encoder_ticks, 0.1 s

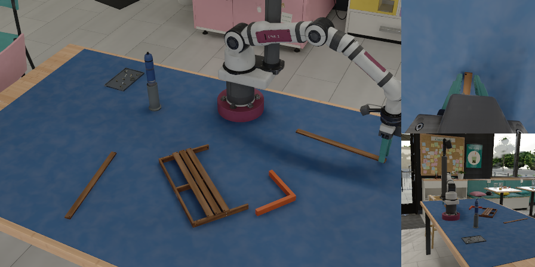R joints -81 65 56 -19 69 -21, 84 532 23, 0 0 -100, 99 -12 0, 27. Camera 1446 665 1130, -68 -40 -61, -46 88 -6
1126,2792,2688,1830,2828,1812,27

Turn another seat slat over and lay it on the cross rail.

1126,2798,2686,1832,2823,1814,27
